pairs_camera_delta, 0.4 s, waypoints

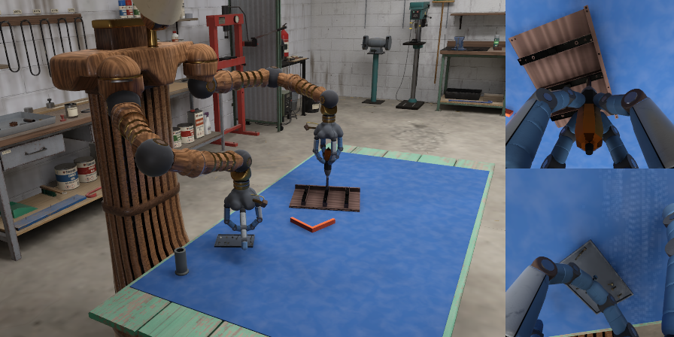R -35 238 1770, 3 94 33, -100 5 -3, 0, tips 0 -8 162, 130 0 170, 0 7 161, -130 0 170. L 348 -41 2157, 3 95 31, -26 -29 92, 25, tips 0 21 179, 22 0 178, 0 -23 179, -21 0 178. Base. Camera 866, -3 -94 -33

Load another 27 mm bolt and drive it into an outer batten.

R: position x=+0 y=+0 z=+0 thumb thumb_x=+0 thumb_y=+1 thumb_z=-1 index index_x=+0 index_y=+0 index_z=+0 middle middle_x=+1 middle_y=-3 middle_z=-2 ring ring_x=+1 ring_y=+0 ring_z=+1 | L: position x=-1 y=-17 z=-8 rotation rx=+0.7 ry=+0.2 rz=-0.3 grip=-15 thumb thumb_x=-2 thumb_y=-27 thumb_z=-17 index index_x=-31 index_y=+0 index_z=-20 middle middle_x=+0 middle_y=+36 middle_z=-23 ring ring_x=+31 ring_y=+1 ring_z=-20 | base forward=+0 left=+0 turn_left=+0.0
